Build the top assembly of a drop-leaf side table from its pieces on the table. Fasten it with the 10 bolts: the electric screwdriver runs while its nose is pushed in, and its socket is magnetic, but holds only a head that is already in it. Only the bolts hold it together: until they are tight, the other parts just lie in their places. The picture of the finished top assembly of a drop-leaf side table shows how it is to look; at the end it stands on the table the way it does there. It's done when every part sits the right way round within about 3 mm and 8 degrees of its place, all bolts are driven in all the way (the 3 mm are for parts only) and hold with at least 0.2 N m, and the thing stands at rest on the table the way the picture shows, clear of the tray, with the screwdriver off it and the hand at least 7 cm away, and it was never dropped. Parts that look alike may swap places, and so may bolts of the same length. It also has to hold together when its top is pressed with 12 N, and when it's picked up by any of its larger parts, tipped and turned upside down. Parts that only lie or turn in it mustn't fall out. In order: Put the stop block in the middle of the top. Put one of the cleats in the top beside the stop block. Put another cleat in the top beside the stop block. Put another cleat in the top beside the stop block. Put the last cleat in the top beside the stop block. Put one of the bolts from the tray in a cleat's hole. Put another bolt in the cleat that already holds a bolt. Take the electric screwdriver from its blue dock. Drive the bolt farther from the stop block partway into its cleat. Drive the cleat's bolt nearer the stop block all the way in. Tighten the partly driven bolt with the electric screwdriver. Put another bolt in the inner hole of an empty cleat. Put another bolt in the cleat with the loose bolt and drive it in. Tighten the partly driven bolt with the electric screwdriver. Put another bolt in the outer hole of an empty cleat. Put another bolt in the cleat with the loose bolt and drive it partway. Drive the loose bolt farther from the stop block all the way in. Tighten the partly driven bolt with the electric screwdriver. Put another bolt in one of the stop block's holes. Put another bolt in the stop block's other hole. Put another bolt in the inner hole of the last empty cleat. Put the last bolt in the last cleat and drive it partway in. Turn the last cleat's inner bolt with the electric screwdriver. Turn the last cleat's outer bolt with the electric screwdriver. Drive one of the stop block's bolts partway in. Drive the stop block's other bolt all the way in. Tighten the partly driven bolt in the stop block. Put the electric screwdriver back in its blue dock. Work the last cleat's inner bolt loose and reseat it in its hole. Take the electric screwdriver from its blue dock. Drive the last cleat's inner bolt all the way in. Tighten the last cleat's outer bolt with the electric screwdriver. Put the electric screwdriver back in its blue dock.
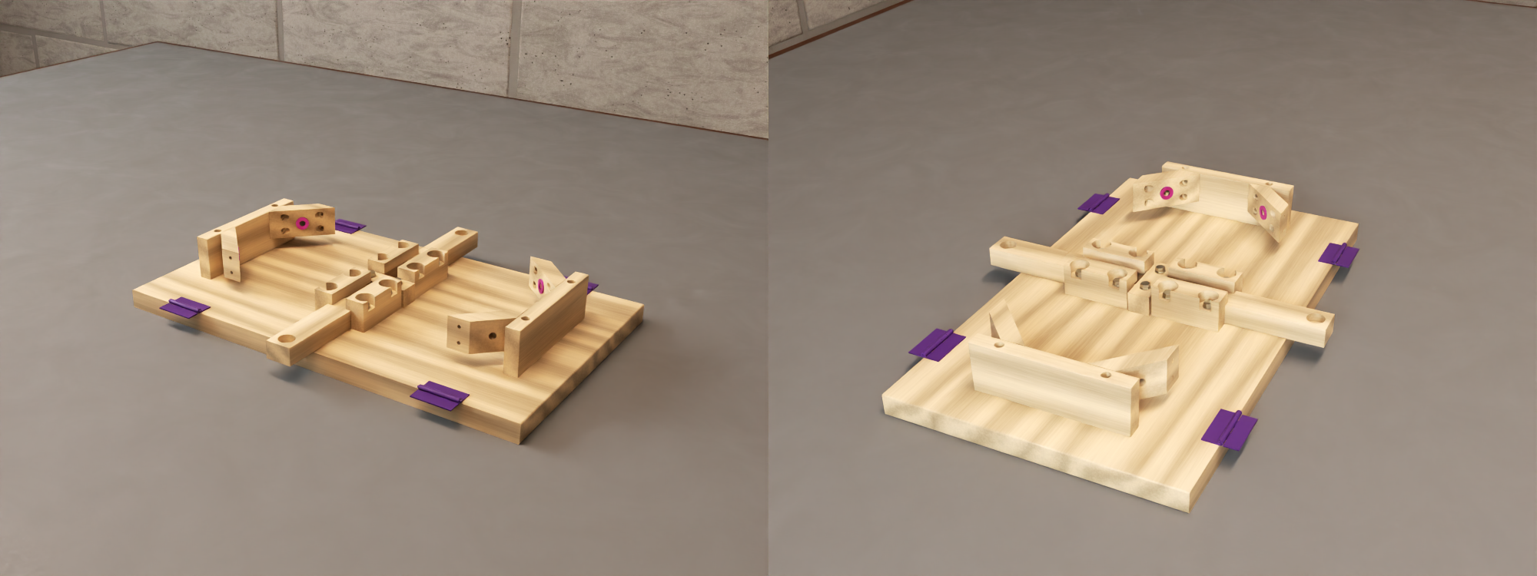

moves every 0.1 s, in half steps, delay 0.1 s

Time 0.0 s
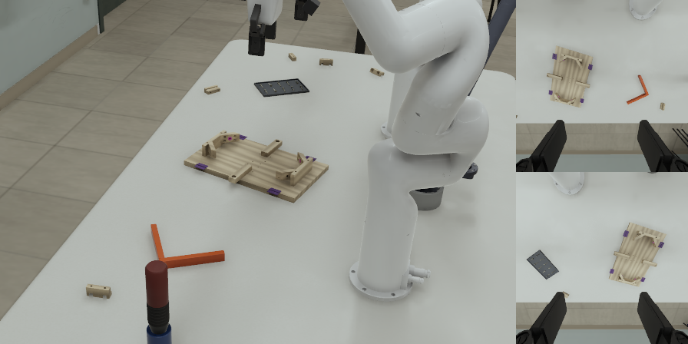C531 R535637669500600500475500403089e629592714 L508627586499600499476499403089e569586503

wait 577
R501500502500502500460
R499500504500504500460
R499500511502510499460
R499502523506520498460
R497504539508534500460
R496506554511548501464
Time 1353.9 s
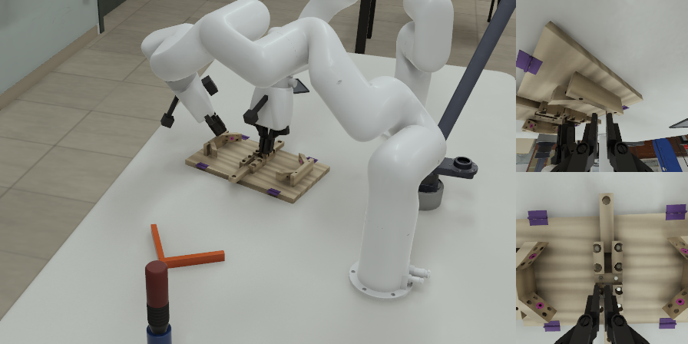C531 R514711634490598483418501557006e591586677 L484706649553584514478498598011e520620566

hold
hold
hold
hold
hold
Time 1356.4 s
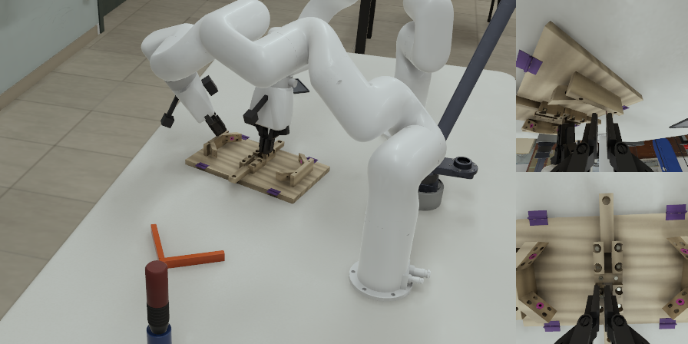C531 R514711634490598483418501557006e591586677 L484706649553584514478498598011e520620566

hold
hold
hold
hold
hold
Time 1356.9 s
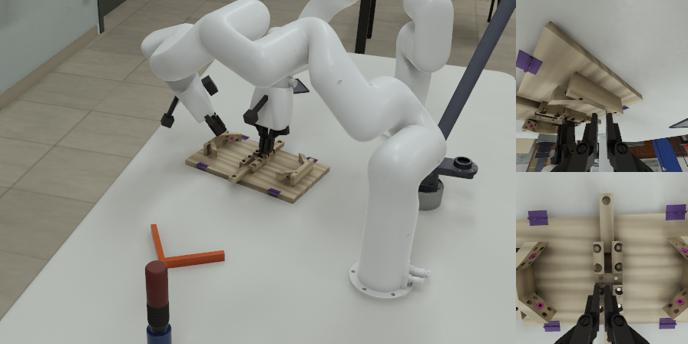C531 R514711634490598483418501557006e591586677 L484706649553584514478498598011e520620566

hold
hold
hold
R497500499500500500500
R497500499502500499500
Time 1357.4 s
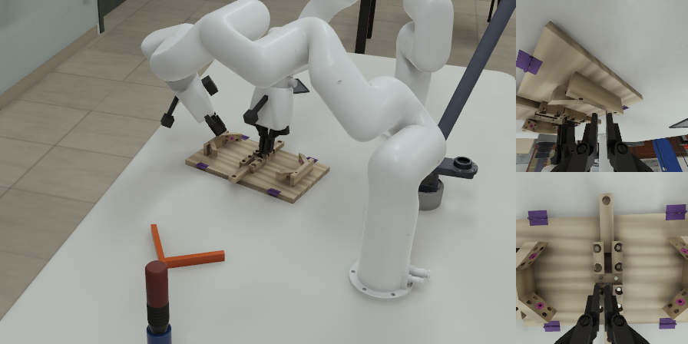C531 R514711634490598483418501557006e591586677 L484706649553584514478498598011e520620566

R497502499503500497500
R499502496503500497500
R499502496503500497500
R499502496504500499500
R499502498504500499500
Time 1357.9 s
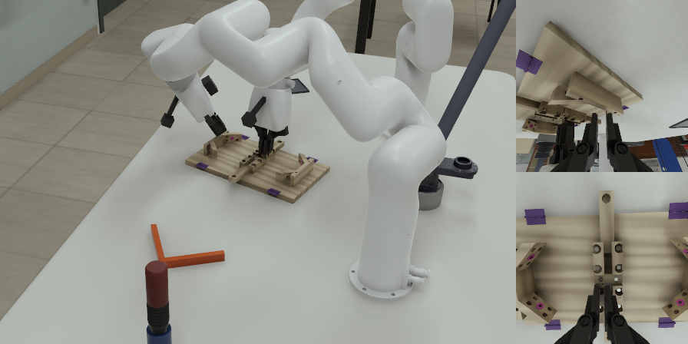C531 R513712634493599488418501557006e590586677 L484706649553584514478498598011e520620566

R499502498504500499500
R499502498503500497500
R499502496503500497500
R499502498503500497514
R499502498500500500508
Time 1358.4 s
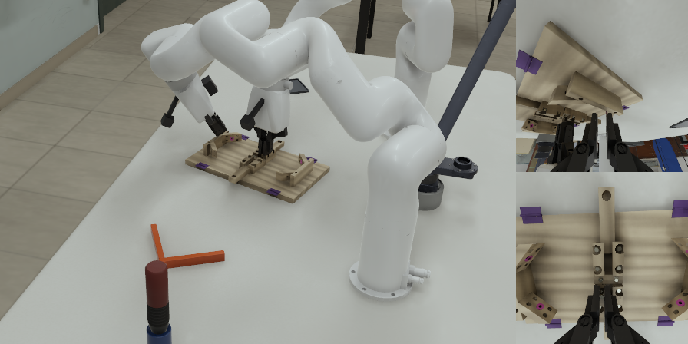C531 R513712634495600491418501557006e588587676 L484706649553584514478498598011e520620566

hold
hold
hold
hold
hold
hold
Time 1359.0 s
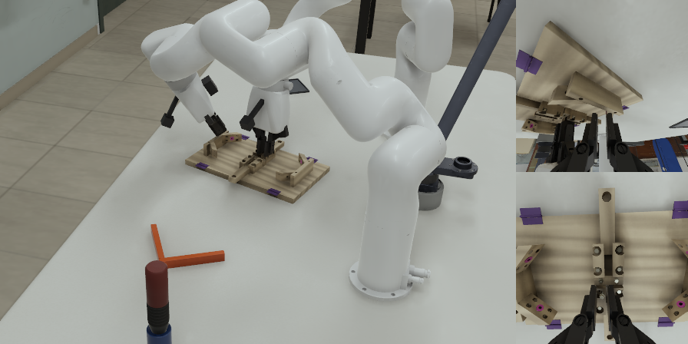C531 R513712633495599491418501557014e588587676 L484706649553584514478498598011e520620566

hold
R500500500
hold
hold
R500498500502500499500
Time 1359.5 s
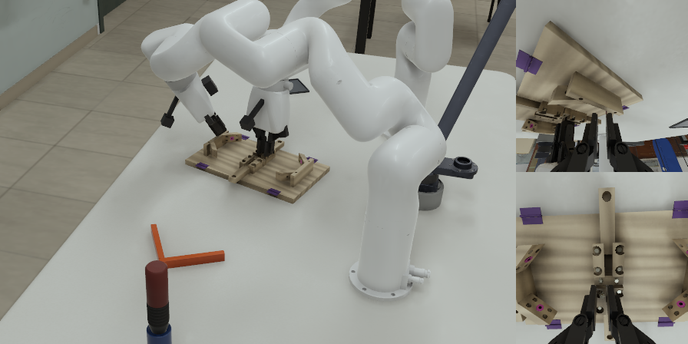C531 R513712633495599491418501557014e588587676 L484706649553584514478498598011e520620566

R500496500506498498500
R500492500509498495500
R500490500510498493500
R500490500510498493500
R500492500509498495500
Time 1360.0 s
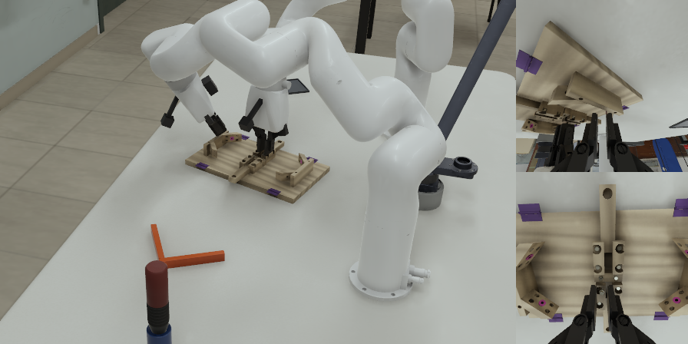C531 R513710633499600498417500555014e588587676 L484706649553584514478498598011e520620566

R498494501
R498496501
hold
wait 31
L500502500
L499506498497500499500
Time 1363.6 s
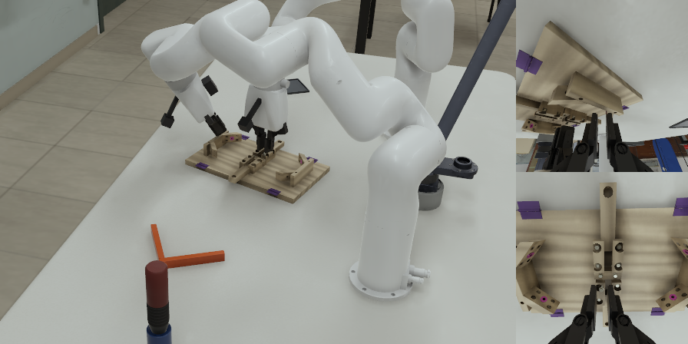C531 R513709634500600500417500555014e587587675 L483706649553584514478497598011e520620566

L501508497
L501510497497500499500
L502508499
L504510499
L504506499
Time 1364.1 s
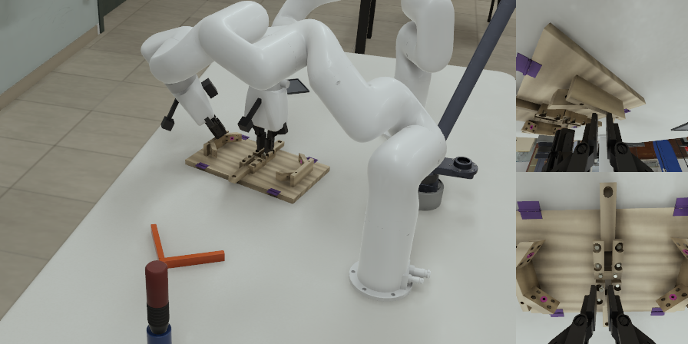C531 R513709634500600500417500555014e587587675 L484708648553584513478499598011e519622566

L504508499
L504510499
L505512496
L505514496
hold
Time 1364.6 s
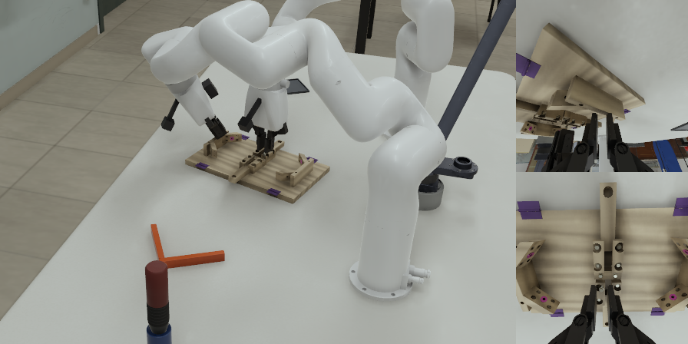C531 R513709634500600500417500555014e587587675 L484708648553584513478498598011e519621566

hold
hold
hold
hold
hold
L505516494
L506518494
L506520494
L506522494
L506524494
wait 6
L506526492
L508528491
L508530491
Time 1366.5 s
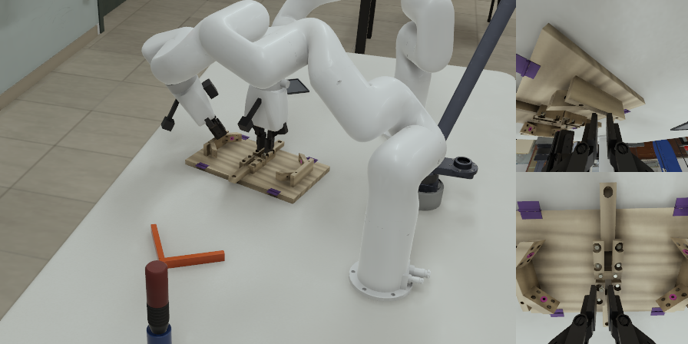C531 R513709634500600500417500555014e587587675 L484708648552584514478498597012e520621566

L508532491
L510534491
hold
hold
hold
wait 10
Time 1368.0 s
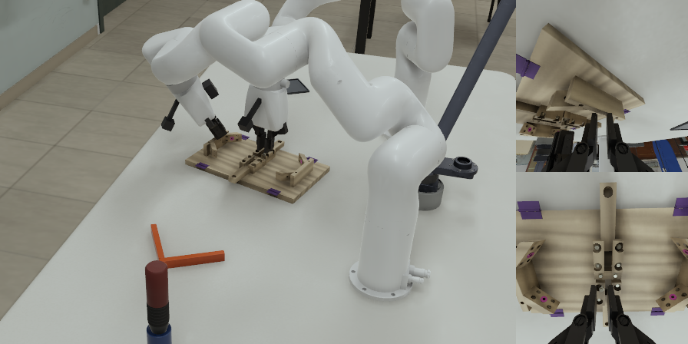C531 R513709634500600500417500555014e587587675 L484708648552584514478497597012e520621566

hold
hold
hold
hold
hold
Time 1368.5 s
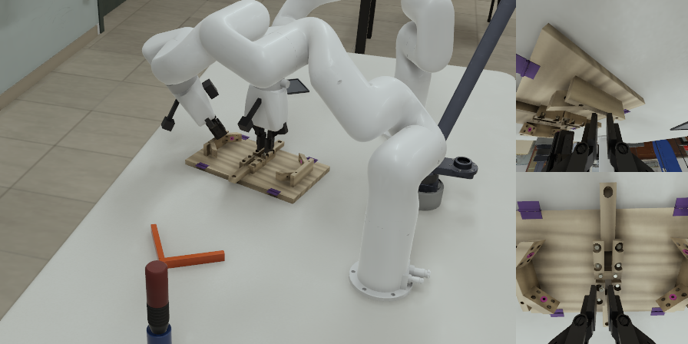C531 R513709634500600500417500555014e587587675 L484708648552584514478497597012e520621566

hold
hold
hold
hold
hold
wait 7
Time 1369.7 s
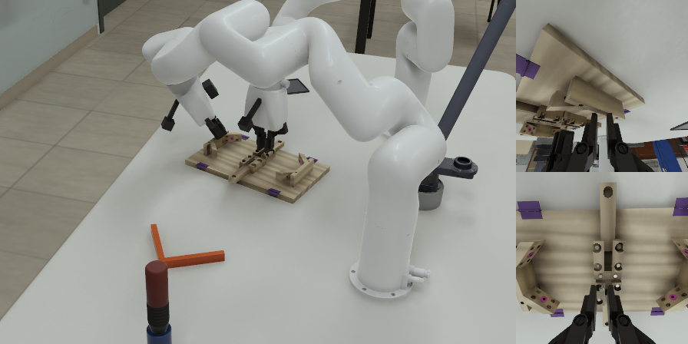C531 R513709634500600500417500555014e587587675 L484708648552584514478497597012e520621566

hold
hold
hold
hold
hold
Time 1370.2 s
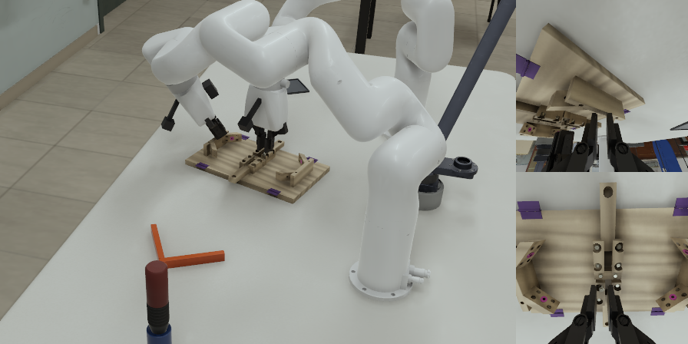C531 R513709634500600500417500555014e587587675 L484708648552584514478497597012e520621566

hold
hold
hold
hold
hold
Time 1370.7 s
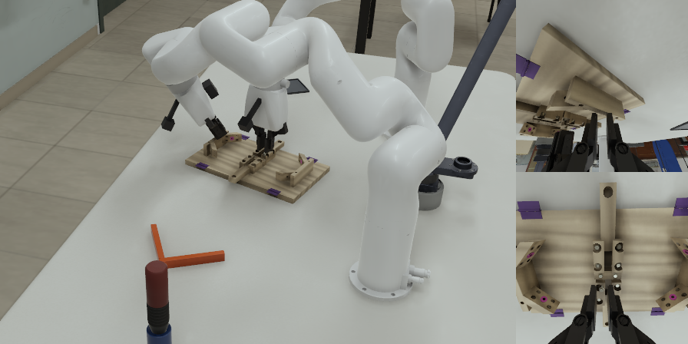C531 R513709634500600500417500555014e587587675 L484708648552584514478497597012e520621566

hold
hold
hold
hold
hold
hold
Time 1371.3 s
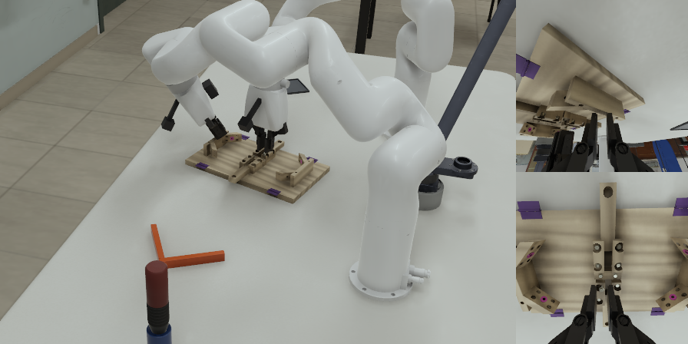C531 R513709634500600500417500555014e587587675 L484708648552584514478497597012e520621566

hold
hold
hold
hold
hold
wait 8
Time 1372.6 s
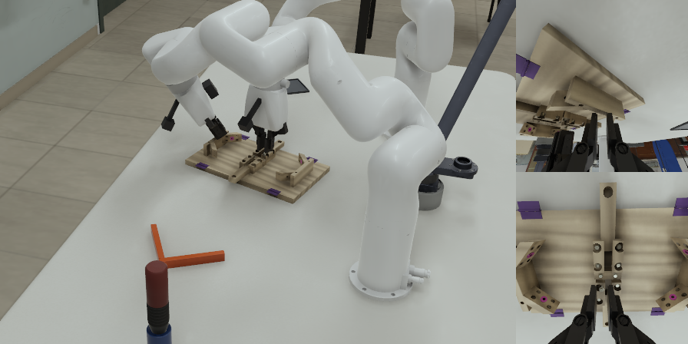C531 R513709634500600500417500555014e587587675 L484708648552584514478497597012e520621566

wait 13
L508526493
L506520494
L503512497
L501506497
L501502497
L500496500
